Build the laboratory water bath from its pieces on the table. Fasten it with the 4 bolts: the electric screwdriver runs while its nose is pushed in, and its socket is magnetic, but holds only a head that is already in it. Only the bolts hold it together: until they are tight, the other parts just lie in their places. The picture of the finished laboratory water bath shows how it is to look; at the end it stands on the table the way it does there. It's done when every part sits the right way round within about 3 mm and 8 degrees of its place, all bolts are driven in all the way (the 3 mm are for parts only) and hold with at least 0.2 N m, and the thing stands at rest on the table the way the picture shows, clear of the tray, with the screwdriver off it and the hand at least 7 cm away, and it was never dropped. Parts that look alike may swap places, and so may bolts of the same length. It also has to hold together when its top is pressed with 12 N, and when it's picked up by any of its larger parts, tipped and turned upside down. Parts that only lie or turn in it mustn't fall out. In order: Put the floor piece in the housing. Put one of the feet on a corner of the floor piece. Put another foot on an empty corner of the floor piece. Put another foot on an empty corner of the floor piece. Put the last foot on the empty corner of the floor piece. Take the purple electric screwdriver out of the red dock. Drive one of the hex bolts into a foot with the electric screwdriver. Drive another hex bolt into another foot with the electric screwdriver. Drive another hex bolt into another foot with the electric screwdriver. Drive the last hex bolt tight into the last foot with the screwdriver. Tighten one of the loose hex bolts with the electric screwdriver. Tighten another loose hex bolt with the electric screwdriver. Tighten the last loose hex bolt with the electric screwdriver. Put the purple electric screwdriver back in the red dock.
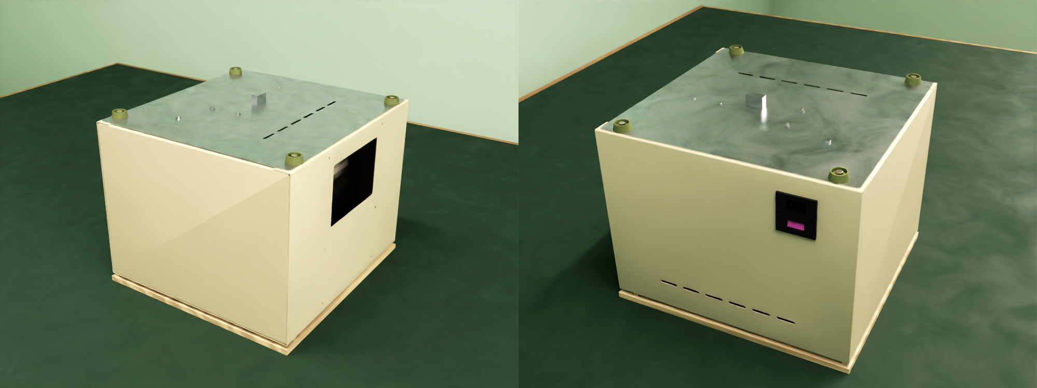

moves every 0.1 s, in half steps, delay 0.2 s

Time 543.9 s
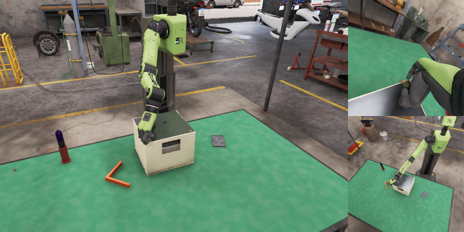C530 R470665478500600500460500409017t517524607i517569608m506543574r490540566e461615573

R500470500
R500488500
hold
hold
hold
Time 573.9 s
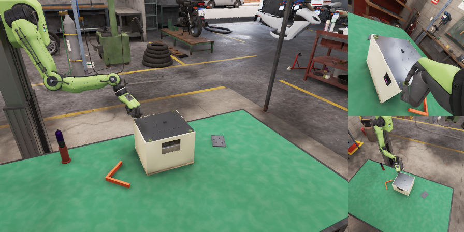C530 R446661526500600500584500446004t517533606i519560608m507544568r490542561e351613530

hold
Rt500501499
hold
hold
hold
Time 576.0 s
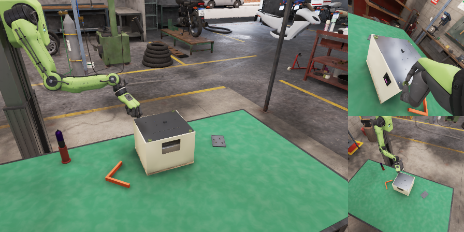C530 R446661526500600500584500445004t517532607i519560607m507544568r490542561e351613530

hold
hold
Rt500501499
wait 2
R508506506500494500500
R517512511499488499500
R515514513499490499500
R510514507
R503512503501498501500
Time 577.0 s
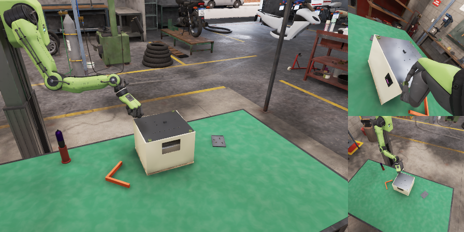C530 R447662527500600500586499449004t518532606i519560607m507544568r490542561e352613531

R499510501501500501500
R500506500
hold
hold
hold
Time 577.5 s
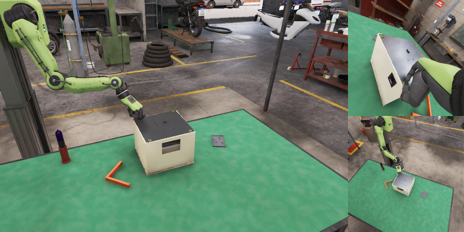C530 R449665528500600500587500451004t518532606i519560607m507544568r490542561e353613533

hold
Ri500498500
Rt500501500i500499500
Rt500499500i500501500
Rt500497500i500503500
Rt500495502i500504500
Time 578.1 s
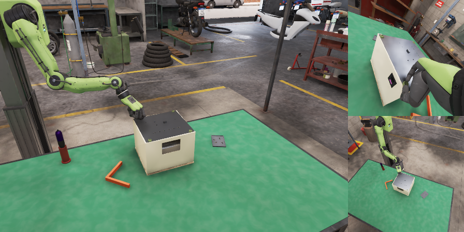C530 R449665528500600500587500451004t517532607i518560608m507544568r490542561e353613533

Rt500493502i499507500m500500501r500500501
Rt500495500i499507500m500500503r500499503
Rm500500505r500499504
hold
Rm500500503r500500502
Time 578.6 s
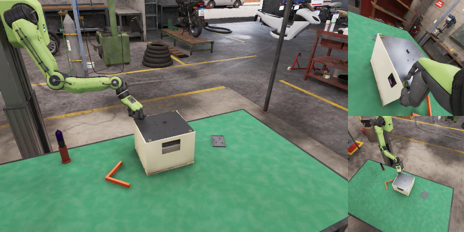C530 R449665528500600500587500451015t518525607i518568608m507543570r490541563e353613533

hold
Rr500500501
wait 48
R500488500500502500500
R500468500500504500500
R500454500500506500500
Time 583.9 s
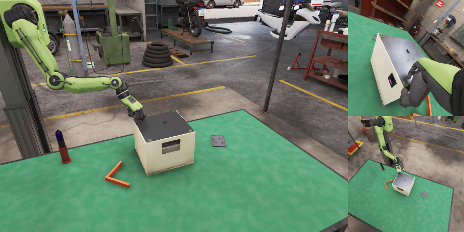C530 R449665528500600500587500451017t517524607i517569608m507543574r490541566e353613533

R499450501500508500500
R499460501500506500500
R500480500
hold
hold
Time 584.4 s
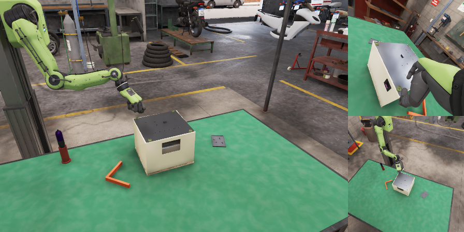C530 R448654528500600500584500446017t517524607i517569608m507543574r490541566e354612531

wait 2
Rt500499501i499501503m500500501
Rt500494509i499509512m499501514r500499506
Rt502480516i501523517m498514535r499502528
Rt499470515i502531512m497545547r498531552
Rt500471506i505524503m499553534r498559547
Rt497483500m500542514r499557524
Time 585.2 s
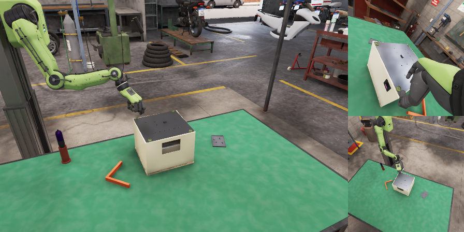C530 R449654528500600500584500446031t518517617i516581621m505545591r490538576e354611531

Ri502503499m500524501r499535503
Rr500516498
hold
Rm500502500
hold
